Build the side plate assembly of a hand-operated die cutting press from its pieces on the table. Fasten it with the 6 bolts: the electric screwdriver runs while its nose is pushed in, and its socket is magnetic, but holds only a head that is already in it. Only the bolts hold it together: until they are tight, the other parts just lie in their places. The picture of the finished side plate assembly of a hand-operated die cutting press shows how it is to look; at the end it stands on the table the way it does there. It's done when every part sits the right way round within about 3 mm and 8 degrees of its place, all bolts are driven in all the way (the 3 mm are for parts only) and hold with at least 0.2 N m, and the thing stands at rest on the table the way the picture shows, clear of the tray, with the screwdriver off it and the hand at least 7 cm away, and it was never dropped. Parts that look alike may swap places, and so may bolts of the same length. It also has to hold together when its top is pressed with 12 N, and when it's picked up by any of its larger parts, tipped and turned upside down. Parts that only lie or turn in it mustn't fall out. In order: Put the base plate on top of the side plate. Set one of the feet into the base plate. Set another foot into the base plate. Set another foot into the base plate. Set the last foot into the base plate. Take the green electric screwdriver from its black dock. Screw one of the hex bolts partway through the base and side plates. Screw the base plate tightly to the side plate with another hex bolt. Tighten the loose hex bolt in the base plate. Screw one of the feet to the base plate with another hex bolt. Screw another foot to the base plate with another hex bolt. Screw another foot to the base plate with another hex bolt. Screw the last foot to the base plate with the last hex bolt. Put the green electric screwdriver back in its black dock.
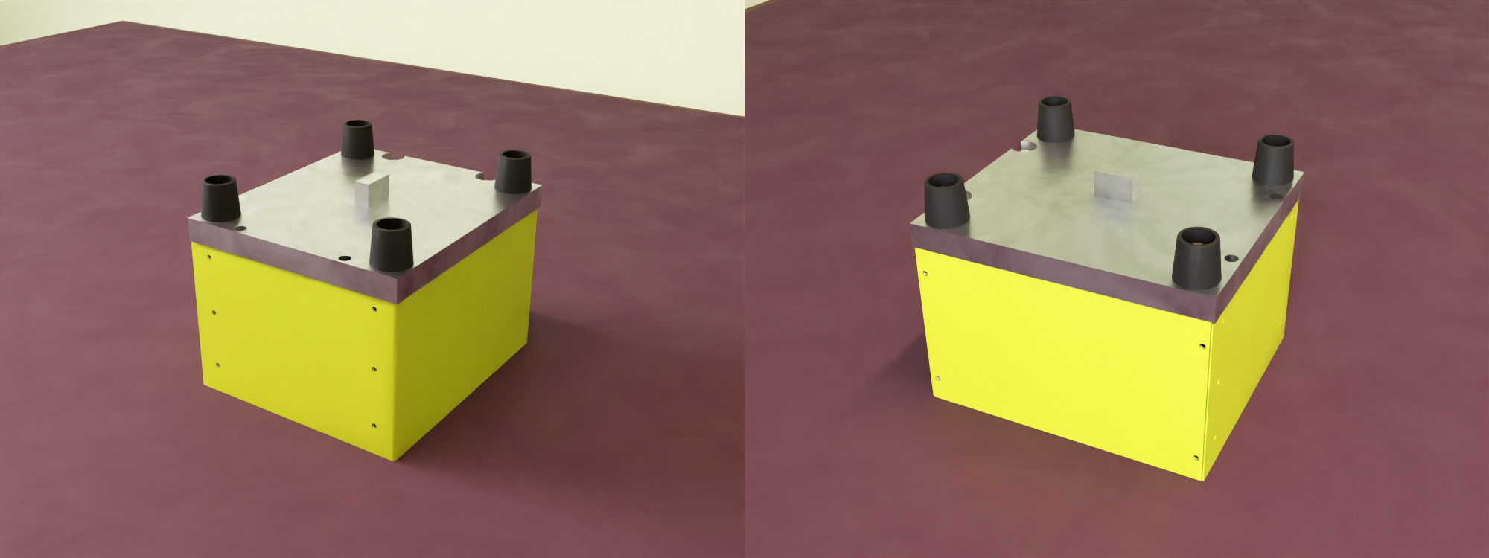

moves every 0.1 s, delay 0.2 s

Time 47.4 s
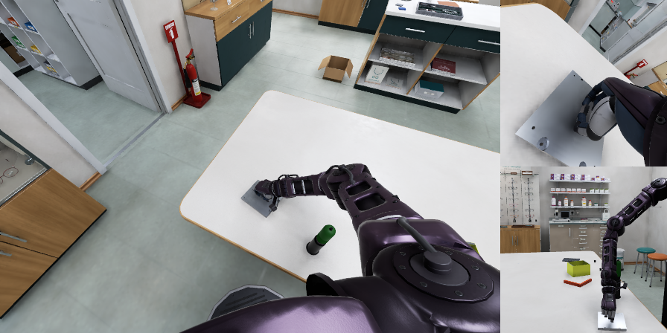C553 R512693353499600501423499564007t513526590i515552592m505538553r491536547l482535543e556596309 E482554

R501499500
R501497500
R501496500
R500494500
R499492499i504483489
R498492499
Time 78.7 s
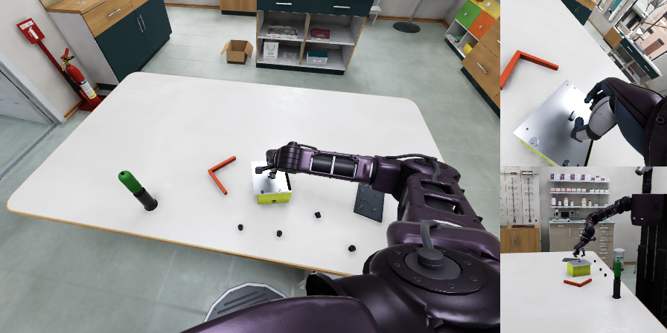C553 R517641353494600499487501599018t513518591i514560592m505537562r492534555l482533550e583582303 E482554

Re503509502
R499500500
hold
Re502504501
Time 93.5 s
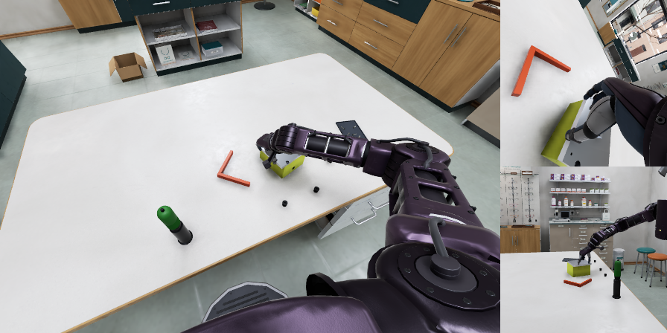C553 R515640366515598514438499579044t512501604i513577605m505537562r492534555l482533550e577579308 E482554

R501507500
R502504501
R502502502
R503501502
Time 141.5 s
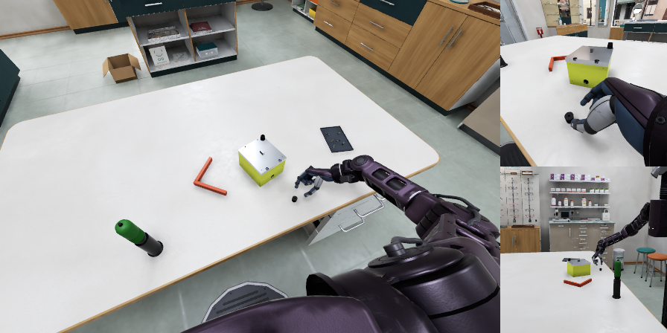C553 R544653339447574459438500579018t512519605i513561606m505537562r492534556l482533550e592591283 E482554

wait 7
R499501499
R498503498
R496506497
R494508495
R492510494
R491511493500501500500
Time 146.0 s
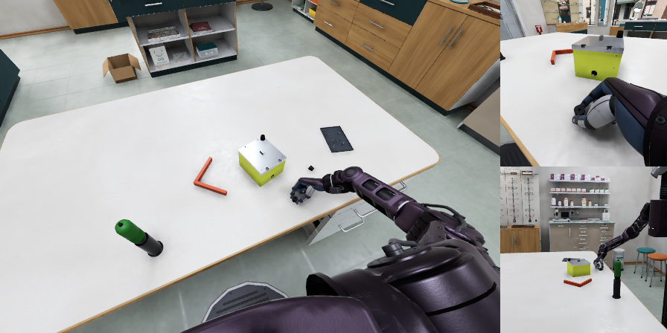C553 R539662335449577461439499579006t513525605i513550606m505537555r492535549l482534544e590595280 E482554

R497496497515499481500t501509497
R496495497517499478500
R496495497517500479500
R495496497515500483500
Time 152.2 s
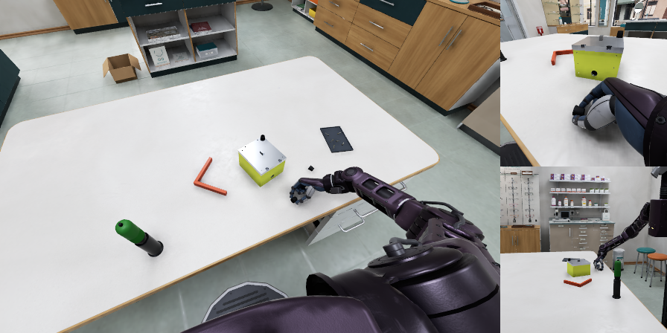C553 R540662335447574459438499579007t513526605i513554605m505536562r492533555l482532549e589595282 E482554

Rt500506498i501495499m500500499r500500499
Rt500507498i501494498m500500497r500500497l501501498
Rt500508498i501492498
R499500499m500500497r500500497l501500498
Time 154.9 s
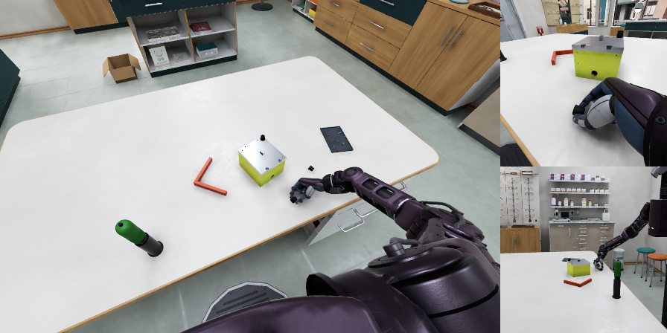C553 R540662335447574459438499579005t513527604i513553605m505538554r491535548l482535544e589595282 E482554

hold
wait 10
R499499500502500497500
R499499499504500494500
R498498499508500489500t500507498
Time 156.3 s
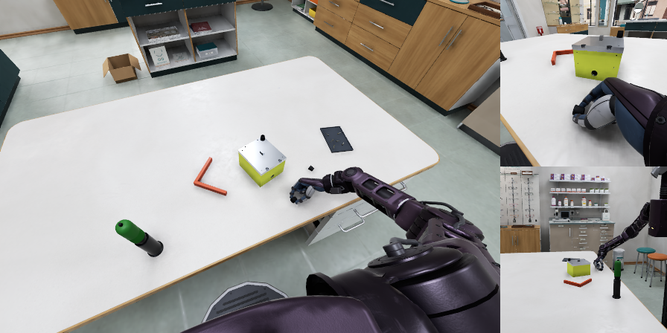C553 R540662335448575460438499579005t514527604i513553605m505538554r491535548l482535544e590595282 E482554

R497496498512500484500
R496496498514500482500
R496496498514500483500
R496496498513500484500e510475509
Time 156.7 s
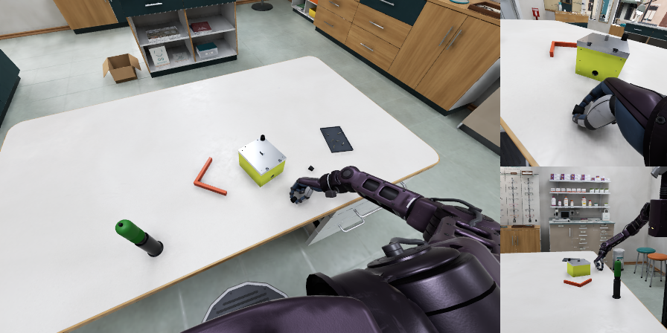C553 R539662335464589472438500579005t514527604i513553605m505538554r491535548l482535544e595588281 E482554

R496496497512500485500
R496497497512499486500
R496498497512499485500e502510488
R497499498513500484500
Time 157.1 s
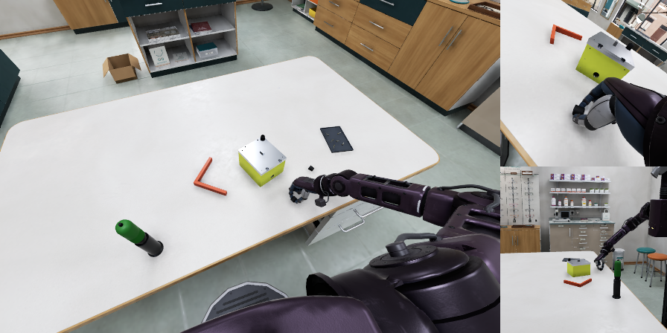C553 R539661335484598488438500578005t513527604i513553605m505538554r491535548l482535544e598580283 E482554

R498499498516501481500
R497498498519500477500
R496498498522500473500
R496498498523500473500
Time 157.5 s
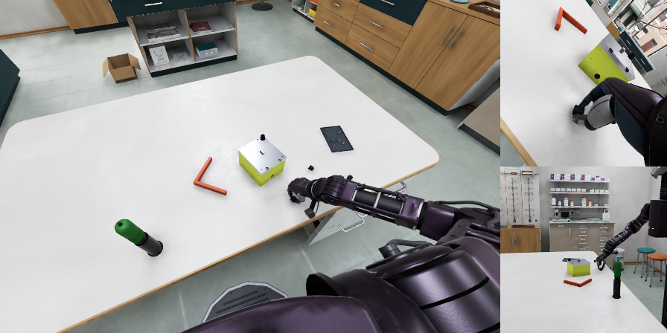C553 R539660334510599508437500578005t513527604i513553605m505538554r491535548l482535544e597589276 E482554

R496499498523501473500
R495499498522501473500
R494495500519500475500
R493491503516499479500
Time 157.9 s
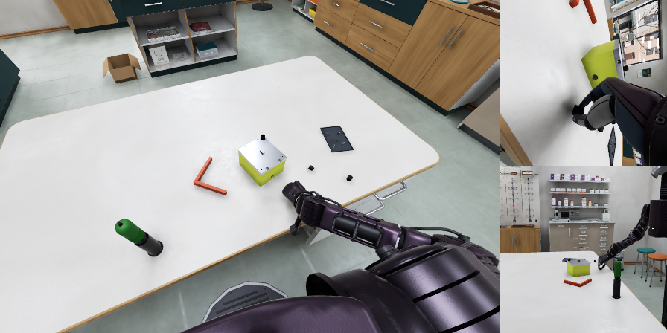C553 R538658335544582537438498578005t513527604i513553605m505538554r491535548l482535544e589602268 E482554

R492484508511498485500
R491478513507498490500
R489472517504498495500
R488471519501498498500
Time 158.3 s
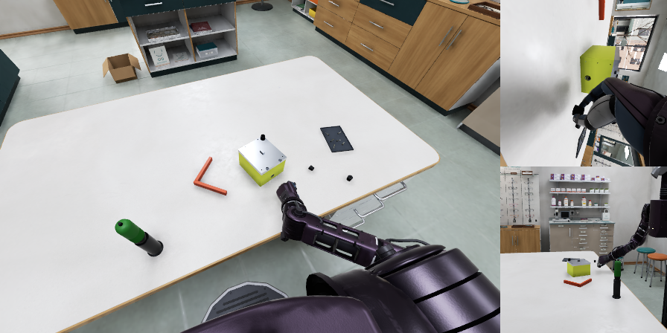C553 R536651338559563550436499577005t513527604i513553605m505538554r491535548l482535544e583608269 E482554

R488471521500497499500
R488472523500497500500
R488473525500496500500
R487475526500496500500
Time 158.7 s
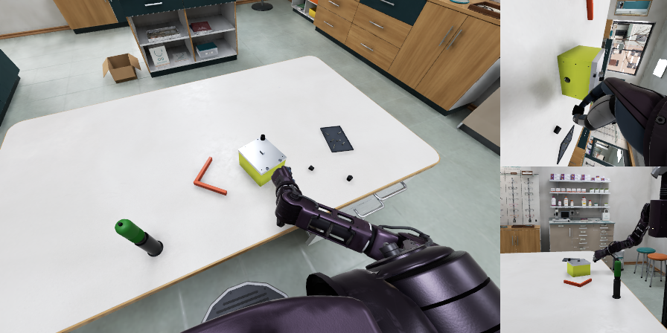C553 R532640347559562553433499575005t513527604i513553605m505538554r491535548l482535544e580607276 E482554

R485477528500496500500
R483480528500496500500
R481483528500495500500e486494524
R480485529500495500500
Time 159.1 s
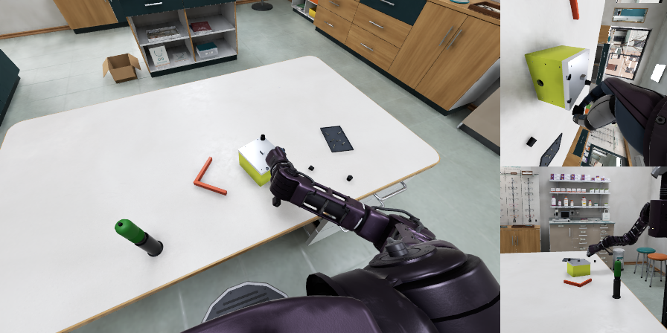C553 R526631358556562556430500571005t513527604i513553605m505538554r491535548l482535544e576605285 E482554

R479488530501494500500t501506499
R478492530501493500500
R476494529500492500500
R474495527500492501500
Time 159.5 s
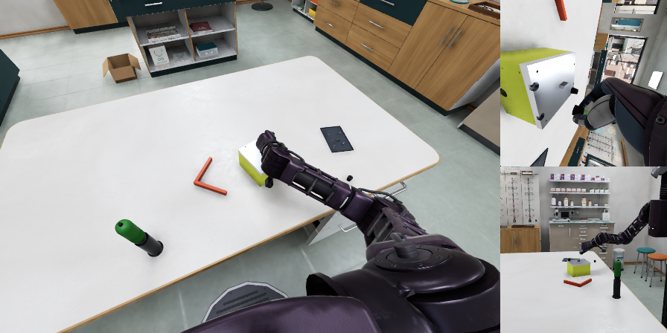C553 R518626370551561560424500565006t513527605i513552605m505538554r491535548l482535544e569604294 E482554

R472498522500491501500t500507498
R471502515500489500500
R469506505500488500500
R470508495500487501500
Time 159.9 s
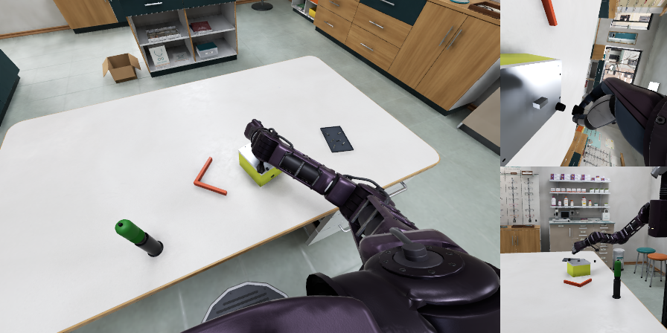C553 R507625380543562566417500555005t513527605i513553605m505538554r491535548l482535544e561602301 E482554

R473510487501488501500
R479510484501490500500
R483508485500492500500
R489505489500494500500
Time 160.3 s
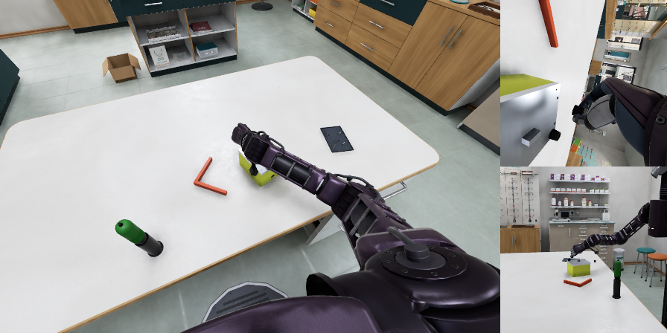C553 R496629377532561572409499541005t513527605i513553605m505538554r491535548l482535544e559604300 E482554

R493503493
hold
hold
hold
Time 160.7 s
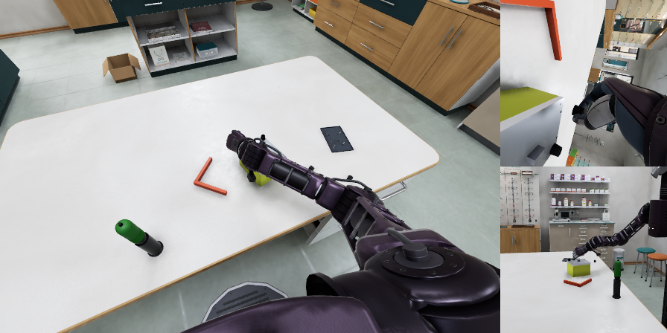C553 R493631374528561574407499536005t513527605i513553605m505538554r491535548l482535544e558604299 E482554

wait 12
R500501499
R500503499
R499505499
R498508498
R498510498
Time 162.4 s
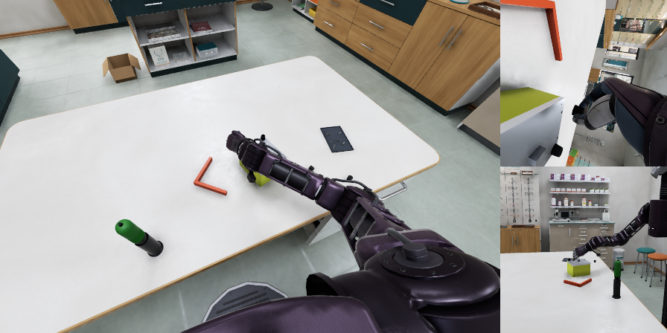C553 R493632374528561574407499536005t513527605i513553605m505538554r491535548l482535544e558605299 E482554

R499512498
R500511499
R500508499
R500504499t501507498
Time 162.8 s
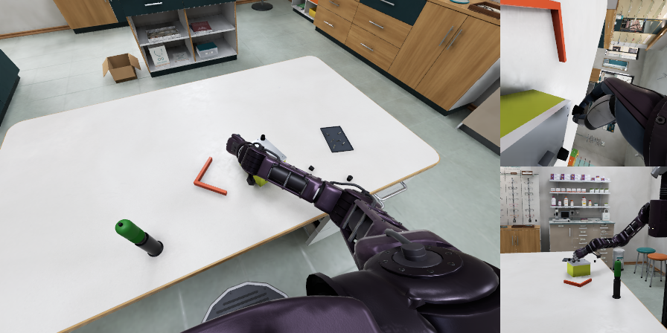C553 R493636374528562574407499536005t513527605i513553605m505538554r491535548l482535544e557606298 E482554

R499502499
hold
hold
R499500499499500500500
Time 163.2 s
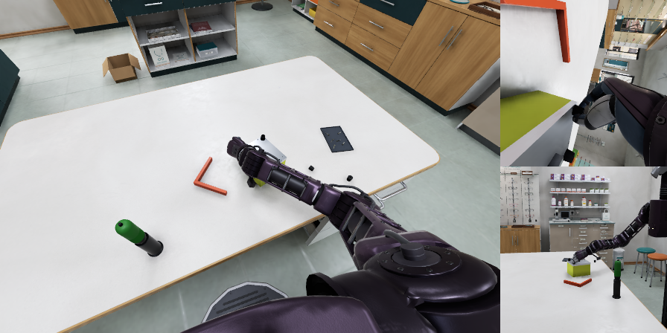C553 R493638374528561574407499536005t513527605i513552605m505538554r491535548l482535544e557607297 E482554

hold
hold
Rt501506498
Rt500503499i500497499
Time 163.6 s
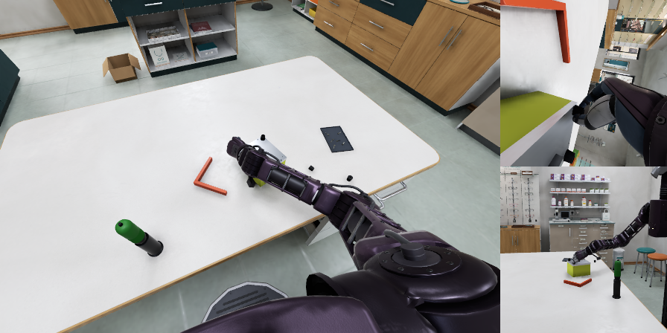C553 R493638374528562573407499536005t513527605i513552605m505538554r491535548l482535544e557607297 E482554

Rt500499500i500501500
Rt500498500i500502500
Rt500496500i500504500
Rt500493500i500506500m500500502r500500502l500500501
Rt500495500i500503500m500499505r500500503l500500503
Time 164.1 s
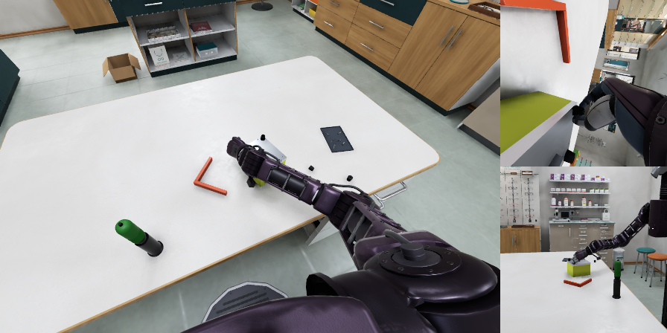C553 R493638374528562573407499536009t513525605i513555605m505538554r491535548l482535544e557607297 E482554

Rm500499506r500499503
Rr500500502l500498504
Rm500500503r500500502l500499502
R499497499
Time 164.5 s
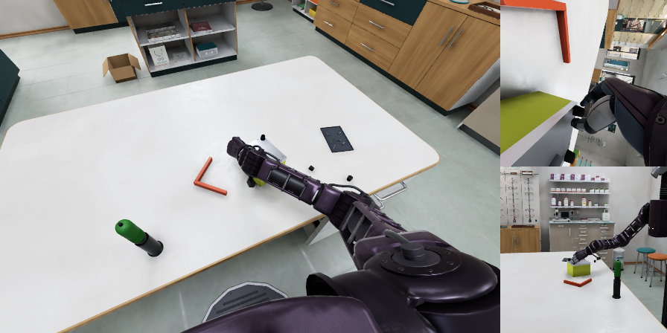C553 R493638374528562573407499536015t513520605i513558605m505536560r491534552l482534547e557607297 E482554

R499493499r500500502l500500501
R499489500m500500501
R499486500
R499483499r500499502l501499501
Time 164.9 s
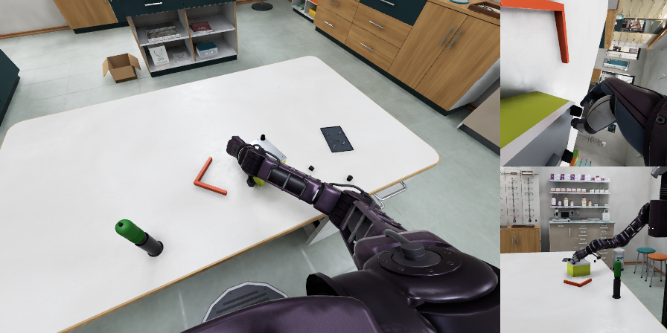C553 R492636374528562573407499536015t513520605i513558605m505536562r491535554l482533549e557606298 E482554

R500484499
R500486499
R499490499
hold
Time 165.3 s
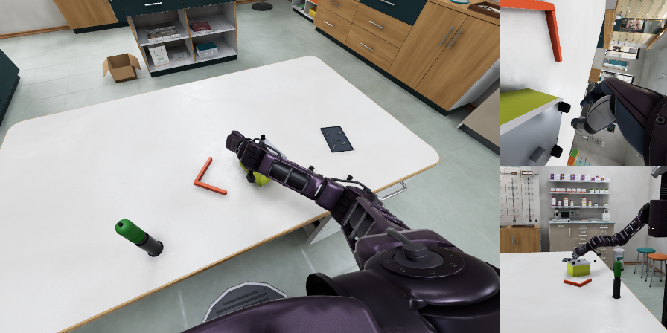C553 R493630374528562573407499537015t513520605i513558605m505536562r491534556l482532550e558604300 E482554

R499498499
hold
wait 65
R502497500499500501500
R505493500498501503500i500501500
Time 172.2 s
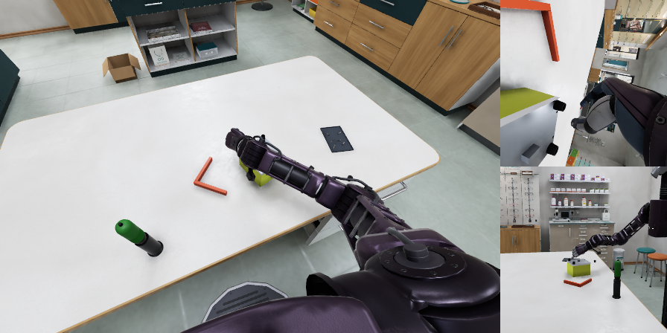C553 R492628374528562573407499536015t513520605i513558605m505536562r491534556l482532550e559604300 E482554

R512486501494503506500e513489505
R519479501490505509500
R526475502487507513500
R532475500484508515500t500499500
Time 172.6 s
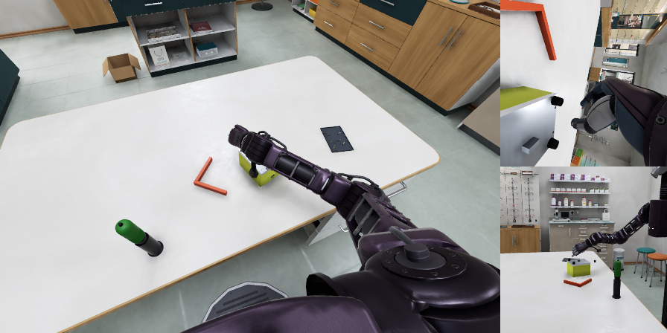C553 R497624374526570567409495540016t513520605i513559605m505536562r491534556l482532550e563600302 E482554

R536477499481509517500
R538482499480509518500i500501500
R539488497480510519500
R540492493480510519500t500499500
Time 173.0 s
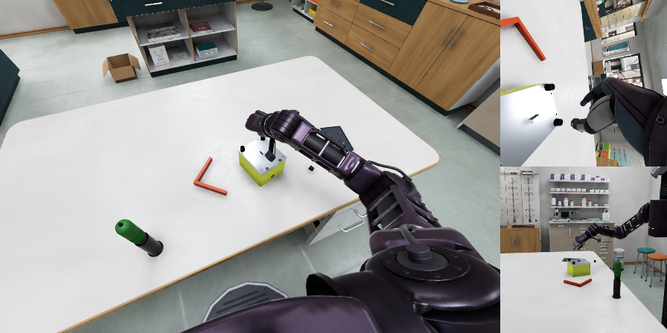C553 R511616373514588545416486553016t513519605i513560605m505536562r491534556l482532550e575592301 E482554

R540495489480510519500
R539498486480510519500
R540501482480510519500
R540504478481510519500
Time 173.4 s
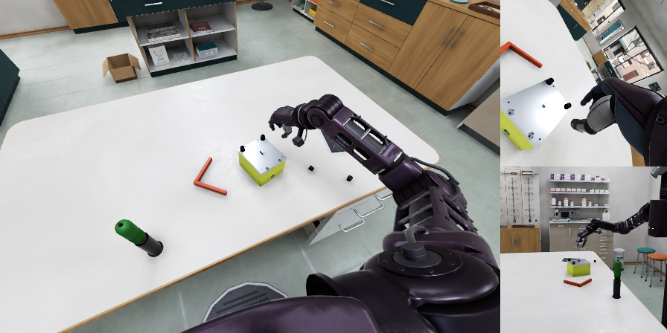C553 R526614369493598518430482569017t513518605i513560605m505536562r491534556l482532550e588585295 E482554

R539507476481509518500
R539511475481509518500
R536516475483508516500
R532522476485507514500
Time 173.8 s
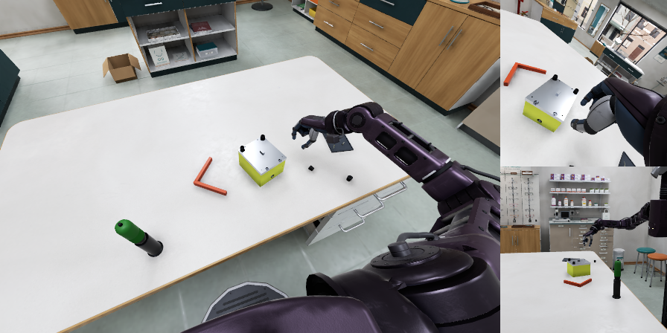C553 R542617359468595495444485582018t513518605i513560605m505536562r491534556l482532550e599578284 E482554

R528529478486507513500
R524535480487506511500
R521539483489505509500
R518543484491504508500
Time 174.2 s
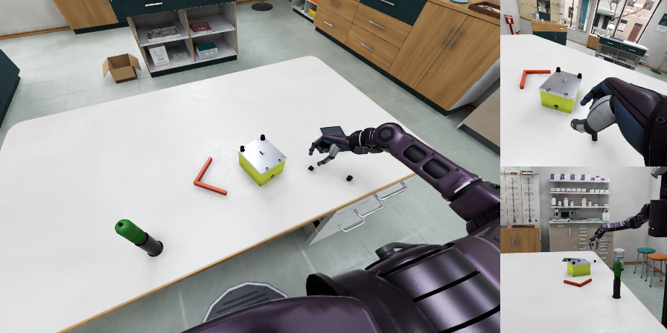C553 R554628350450585482455492589018t513518605i513560605m505536562r491534556l482532550e602580275 E482554

R515542486493503507500
R511536488494502505500
R508528491495502503500
R505520493497502502500
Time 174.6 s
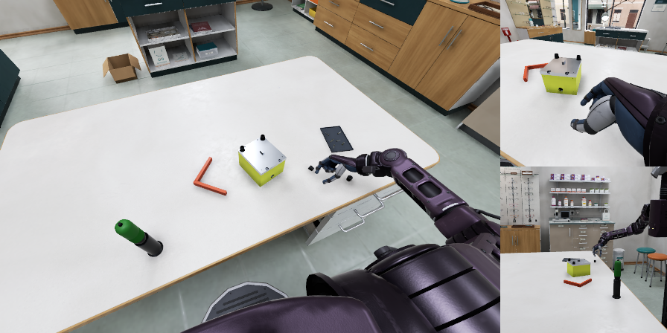C553 R560644344440577476459497591018t513518605i513560605m505536562r491534556l482532550e597590272 E482554

R502511496499501501500
hold
hold
hold
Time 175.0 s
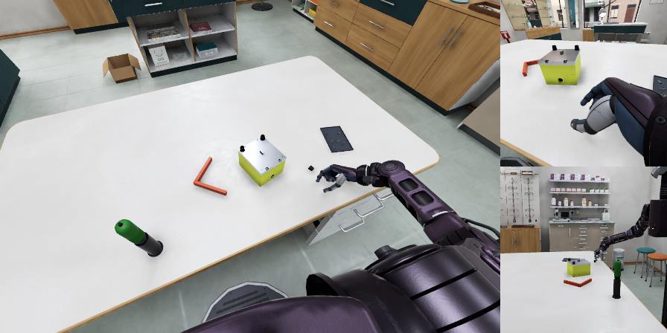C553 R562649342438574474461499592018t513518605i513560605m505536562r491534556l482532550e595594271 E482554

hold
hold
B500497500
B501487500
B502475500
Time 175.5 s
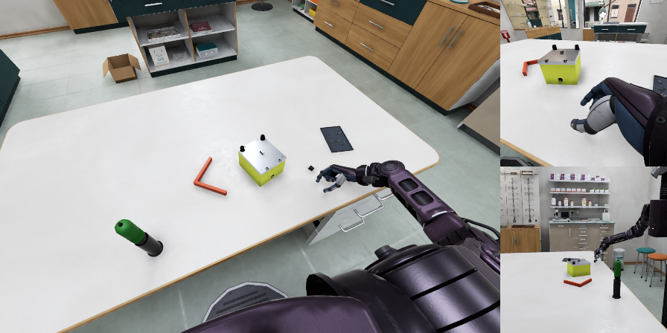C553 R562649342439575474461499592018t513518605i513560605m505536562r491534556l482532550e596593271 E482554

B503464500
B504456500
B505452500
B505450500
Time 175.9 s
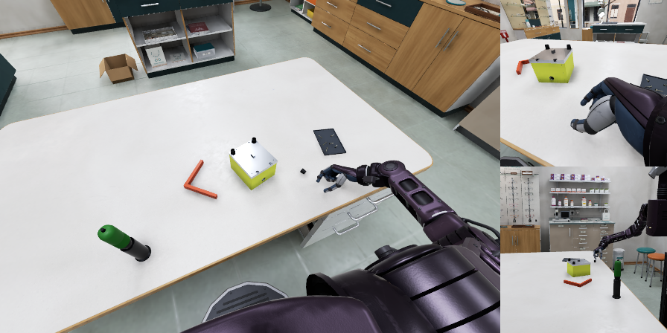C553 R562649342438575474461499592018t513518605i513560605m505536562r491534556l482532550e596594272 E482554

B504452500
B504457500
R499499499 B503465500
B502476500
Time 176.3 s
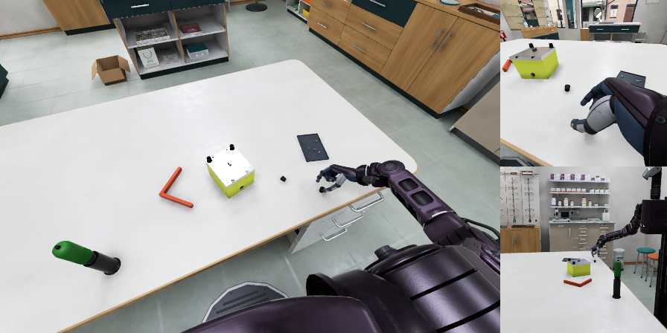C553 R561650342438574474461499592018t513518605i513560605m505536562r491534556l482532550e595593271 E482554

R497499499500500500500 B501488501
hold
hold
hold
